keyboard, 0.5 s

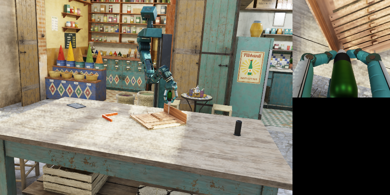R 205 470 1891, -2 100 -1, -93 -1 38, 25, tips 0 -19 151, 19 11 151, -18 11 151. Base. Camera 605, 1 23 97, 100 -5 0

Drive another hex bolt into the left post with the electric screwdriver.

> a2 r20 w2 x15 index 0 0 -1 middle 0 -1 0
